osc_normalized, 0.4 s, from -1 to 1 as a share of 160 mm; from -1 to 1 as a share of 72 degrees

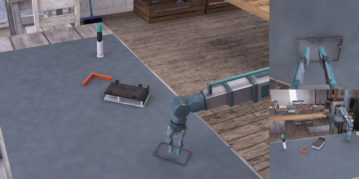R 630 -150 50, 1 1 -100, 62 -78 0, 24. Base. Camera 1311 812 1097, -38 -76 -54, -90 43 2

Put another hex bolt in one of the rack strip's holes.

[0.003, 0.007, -0.085, -0.006, 0.003, -0.030, 0.59, 0.000, 0.000, 0.000]
